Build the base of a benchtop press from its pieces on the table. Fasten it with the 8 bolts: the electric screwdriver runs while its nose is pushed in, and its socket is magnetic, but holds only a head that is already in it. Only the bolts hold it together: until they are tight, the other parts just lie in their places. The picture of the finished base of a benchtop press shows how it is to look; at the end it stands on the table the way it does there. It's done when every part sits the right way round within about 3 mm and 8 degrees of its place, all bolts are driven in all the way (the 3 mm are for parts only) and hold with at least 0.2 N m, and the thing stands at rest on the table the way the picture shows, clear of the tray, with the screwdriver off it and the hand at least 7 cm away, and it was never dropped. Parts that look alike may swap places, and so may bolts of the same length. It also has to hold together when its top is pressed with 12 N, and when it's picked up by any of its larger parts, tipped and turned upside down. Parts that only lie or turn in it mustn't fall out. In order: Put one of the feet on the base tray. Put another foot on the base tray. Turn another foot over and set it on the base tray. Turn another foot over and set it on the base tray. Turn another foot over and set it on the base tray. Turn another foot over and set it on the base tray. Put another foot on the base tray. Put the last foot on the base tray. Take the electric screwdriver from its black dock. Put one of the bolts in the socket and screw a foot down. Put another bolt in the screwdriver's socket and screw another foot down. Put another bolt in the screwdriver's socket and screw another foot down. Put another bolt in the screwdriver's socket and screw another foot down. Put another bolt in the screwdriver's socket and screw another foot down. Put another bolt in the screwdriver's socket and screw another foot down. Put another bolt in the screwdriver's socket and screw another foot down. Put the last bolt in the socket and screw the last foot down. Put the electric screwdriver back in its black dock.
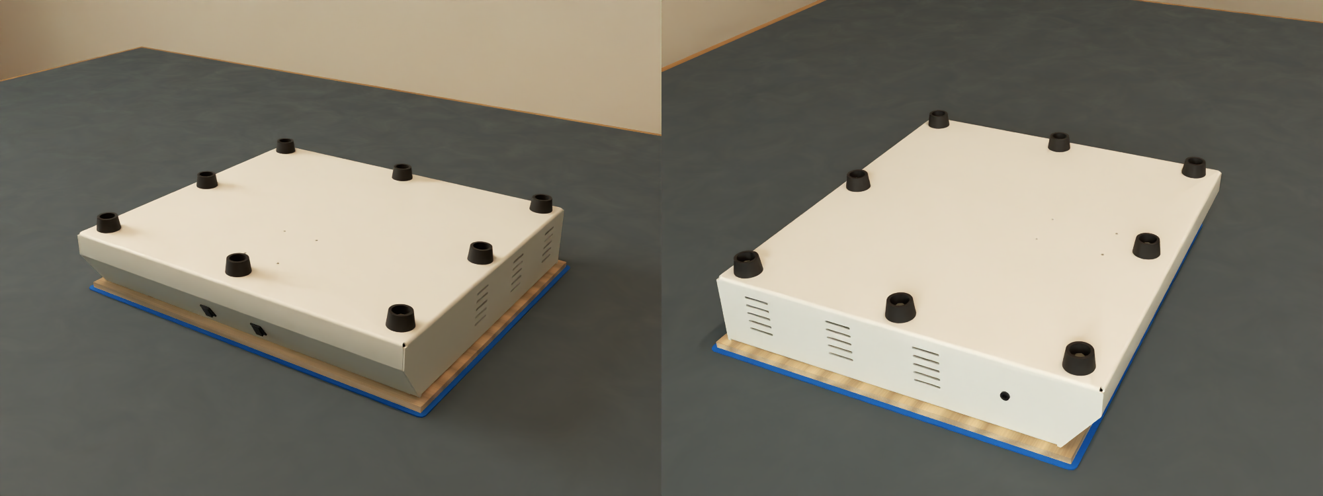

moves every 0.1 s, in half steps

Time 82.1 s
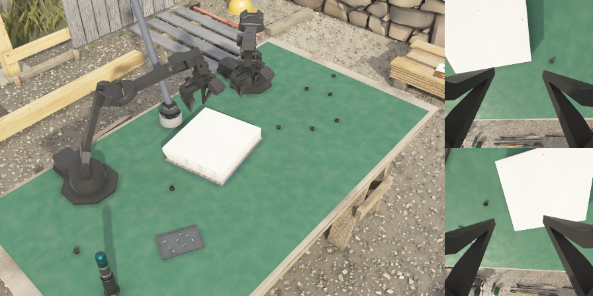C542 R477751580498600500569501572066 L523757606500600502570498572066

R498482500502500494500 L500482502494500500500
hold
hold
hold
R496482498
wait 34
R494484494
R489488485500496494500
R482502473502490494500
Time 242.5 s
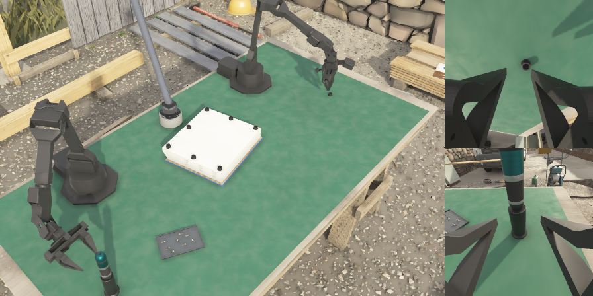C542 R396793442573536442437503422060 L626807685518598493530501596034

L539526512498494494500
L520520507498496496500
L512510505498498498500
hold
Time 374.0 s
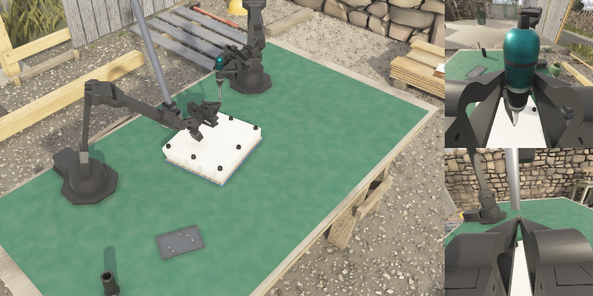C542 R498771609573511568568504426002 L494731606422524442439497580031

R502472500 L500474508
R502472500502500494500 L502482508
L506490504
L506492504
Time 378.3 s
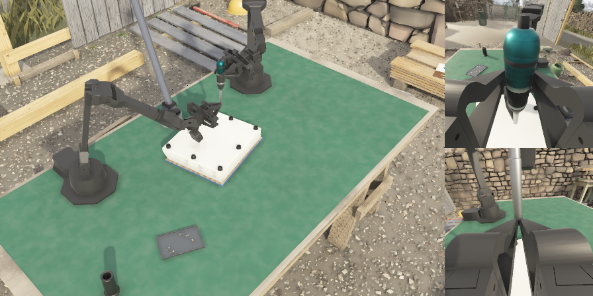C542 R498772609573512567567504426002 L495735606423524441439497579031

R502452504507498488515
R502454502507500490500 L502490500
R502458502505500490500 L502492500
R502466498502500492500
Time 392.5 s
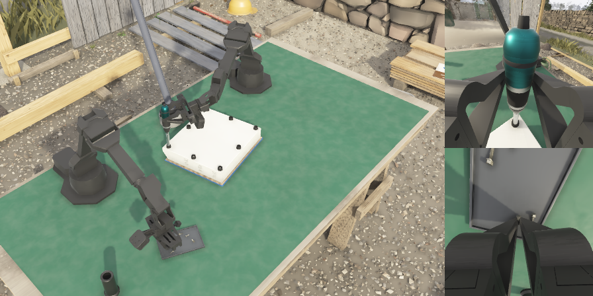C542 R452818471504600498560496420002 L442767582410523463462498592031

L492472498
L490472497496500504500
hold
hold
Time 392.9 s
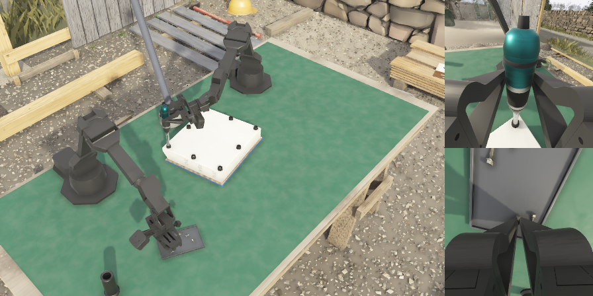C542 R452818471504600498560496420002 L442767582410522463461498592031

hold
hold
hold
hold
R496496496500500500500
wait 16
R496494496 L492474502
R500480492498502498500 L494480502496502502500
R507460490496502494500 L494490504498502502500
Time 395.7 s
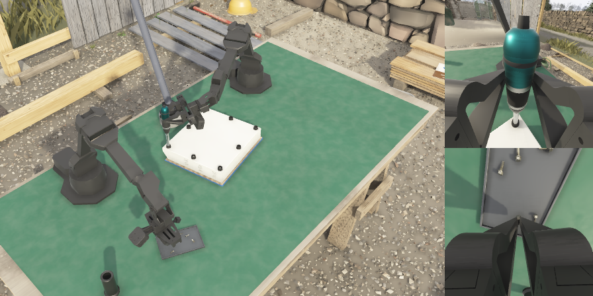C542 R453813474507600503560498420002 L442768582410523463461497592031

R534402578534498460500
R538404600539498452500
R543410617541496448500
R549414627541496446500
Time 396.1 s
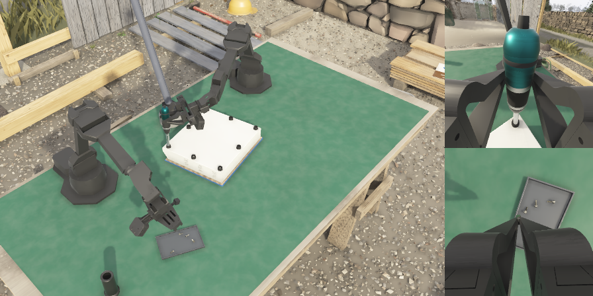C542 R458802489527593524562502421002 L442769582410522463461497592031

R553418631539496444500 L494522506
R554418635539498444500
R554418637537498444500
R550418635535500446500
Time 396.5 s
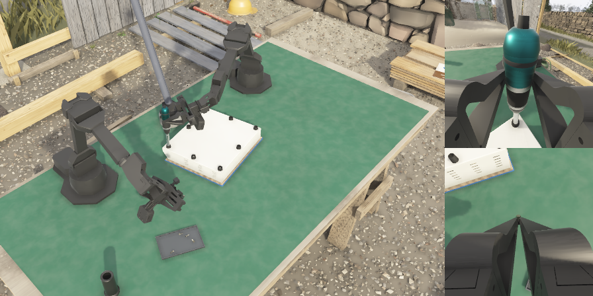C542 R465792509550574544564503423002 L442769582410522463461497592031

R548420633535500448500
R546424633535502450500
R544426633535500452500
R544426633535500456500
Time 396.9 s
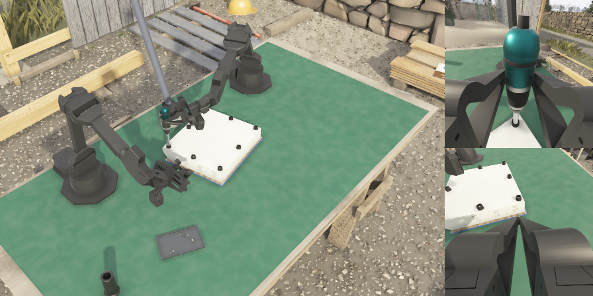C542 R473783530566550557565501424002 L442769582410522463461497592031

R542432633534498460500 L494522506
R541438631536498462500
R537444622532498466500
R534448608530498472500
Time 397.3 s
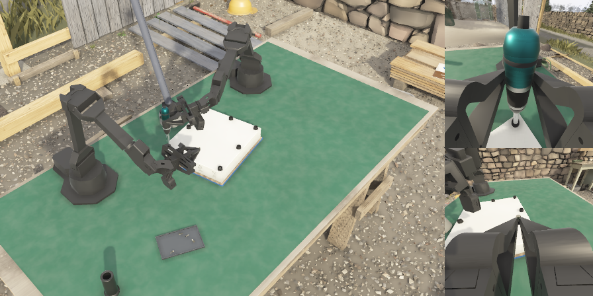C542 R479775550572525565566502425002 L442769582410522463461497592031

R525460584523498479500
R517472557517498485500
R510482531
hold
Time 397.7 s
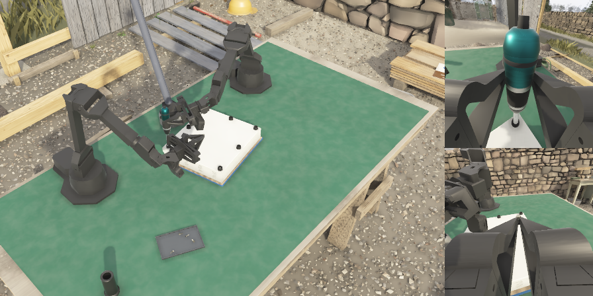C542 R483771561573512567567503426002 L442769582410522463461497592031

L494522508
R502490504502500496500
hold
hold
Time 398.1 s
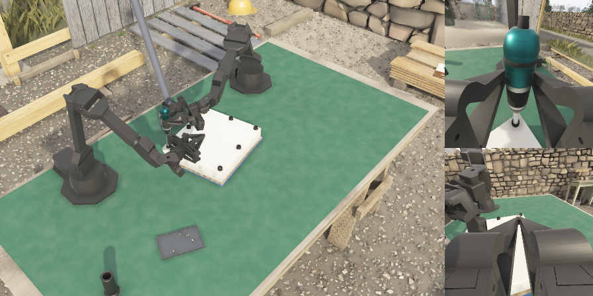C542 R483771561574511567567504426002 L442769582410522463461497592031

hold
hold
hold
hold
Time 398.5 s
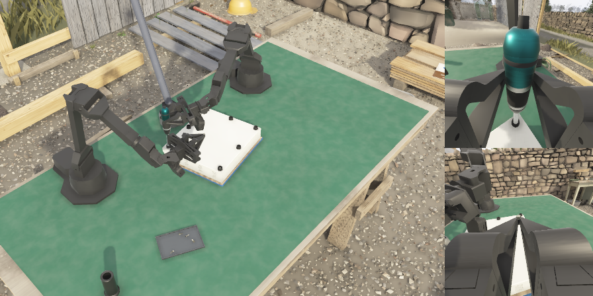C542 R483771561574511567567504426002 L442769582410522463461497592031

hold
hold
hold
hold
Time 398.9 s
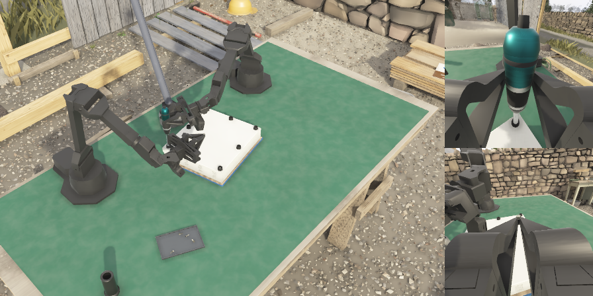C542 R483771561574511567567504426002 L442770582410522463461497592031

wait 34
L498516504
L500508500500500498500
L504490498498500500500
L504462498494498502500
R500488504500500496500 L504438500492498506500
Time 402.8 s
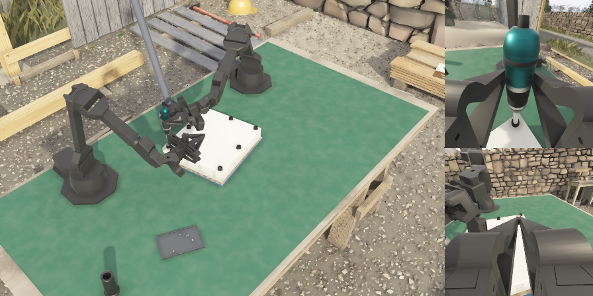C542 R483771561574511567567504426002 L442769582410522463461497592031

R500480504500500494500 L504418500488500507500
R498478504 L504404500485500509500
R498478504498500494500 L504386502483500511500
L506368502483500513500
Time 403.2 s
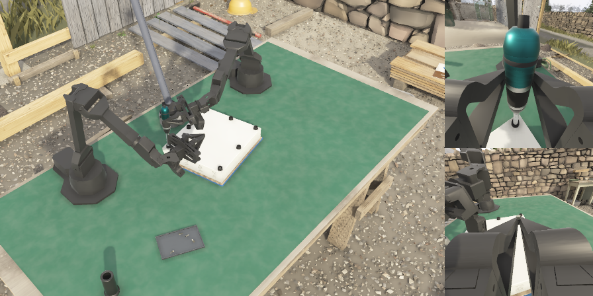C542 R483771561574510567567504426002 L442768582410522463461497592031

L506350504481500515500
R498478506 L511354511
L521370517485498509500
R501474510498500492500 L537376524488496505500
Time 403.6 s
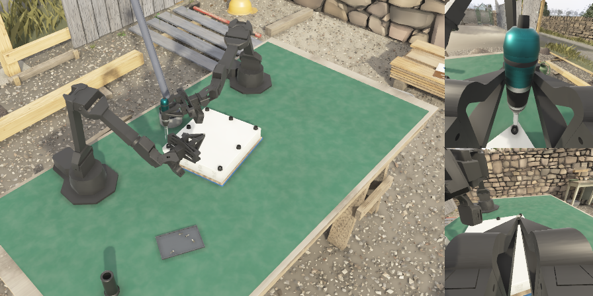C542 R483771561574511567567503425002 L443758583409518463462498592031

R507466516499500490500 L556372531
R514456535497500486500 L574372542492494504500
R523446559497498484500 L589372549492492504500
R531446586 L601374556492490504500
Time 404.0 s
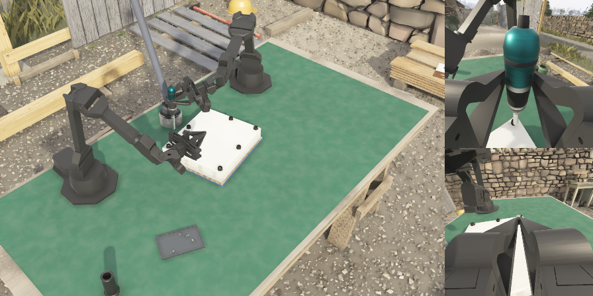C542 R484769565574510566566502425002 L451747587410519461460498591031

R540454608 L609378560492488504500
R543462623501498490500 L612382565492486502500
R545470631502498492500 L614386567492484502500
R547480631504498496500 L616390567492482502500
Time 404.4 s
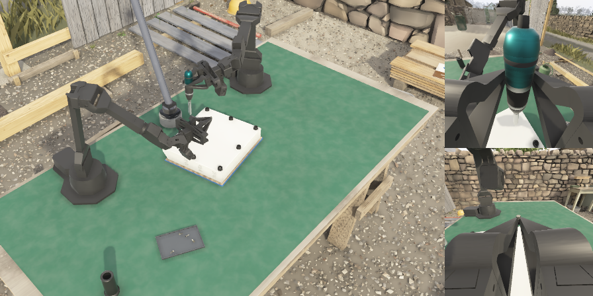C542 R490766582574508567568499426002 L467736595413520455454498589031

R545488629504498500500 L616396569492480502500
R541494621504500502500 L614412567492480502500
R534500608504500502500 L607430560494480500500
R527500588504500502500 L589454551496482500500
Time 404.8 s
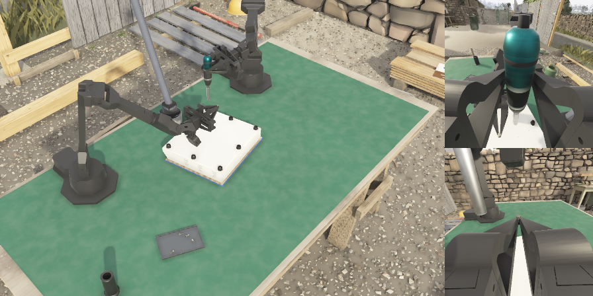C542 R496768602573509568568502427002 L485727603418521446445499583031

R521498561 L568476538496486500500
R516492537504502498500 L543492524496490502500
L525500511498494502500
L514496503
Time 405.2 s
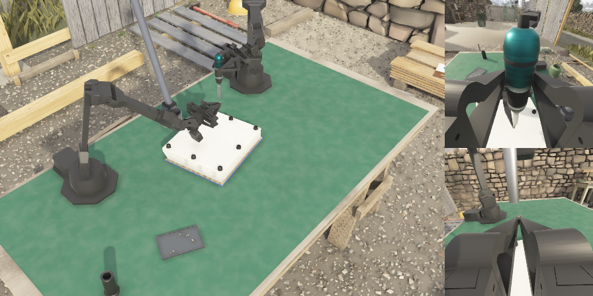C542 R498771609573511568568504427002 L494729606422523442440498580031

L508484502
hold
hold
hold
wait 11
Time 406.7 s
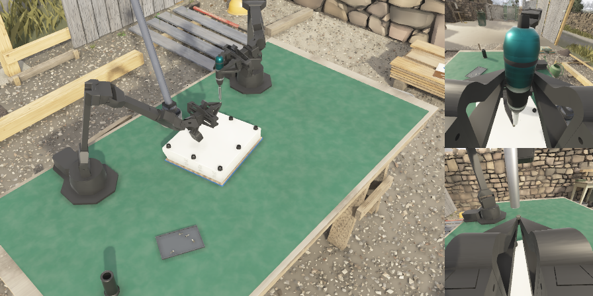C542 R498771609573511567567504426002 L494730606422523441439497579031

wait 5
R504474504 L504482502
R502472502 L506488500
L506494498
L508498498
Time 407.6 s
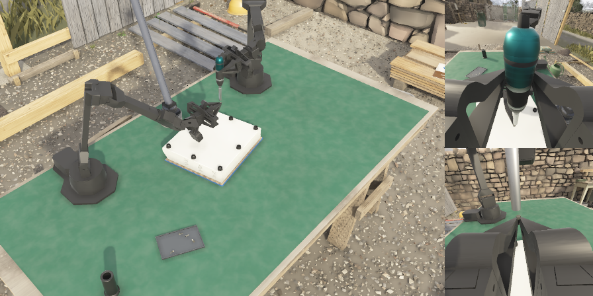C542 R498771609573511568568504426002 L494731606422523441440498580031

R502470500 L508500496
L506498498
L506492498
L506490498
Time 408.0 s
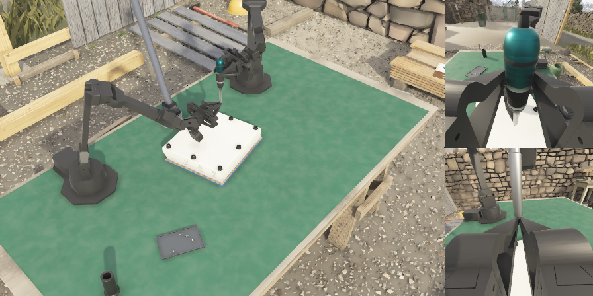C542 R498771609573511568568504426002 L495734606422523441439498580031

R504462500504500492500 L506494498496498500500
R504454502 L506504498498498498500
R504448502507500488500 L506516496502498498500
R506442502 L506526496506498496500
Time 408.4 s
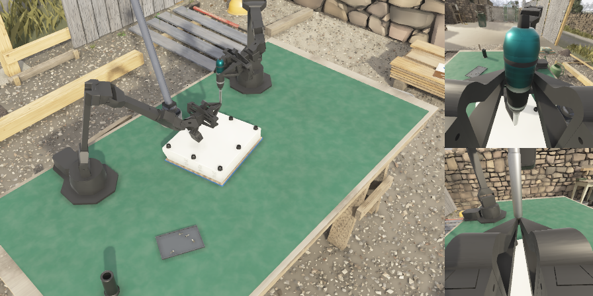C542 R498772609573512567567504426002 L495734606422522441439498579031

R506438502 L506528496
R506438502509500486500 L506526496504500496500
R504444502507500488500 L506508498500500498500
R504452502 L504486500496500500500
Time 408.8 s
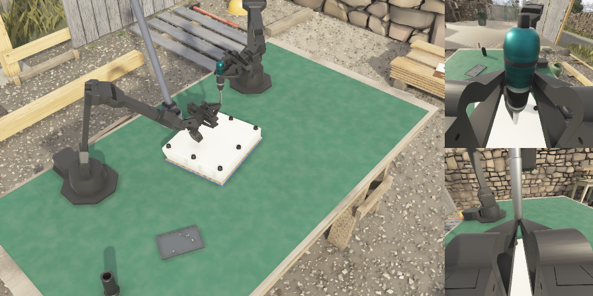C542 R498772609573512567567504426002 L495736606422523441439497579031

R504452502507500490500 L504482500
R504452504507500488505 L504484500
R504450504
L504488500
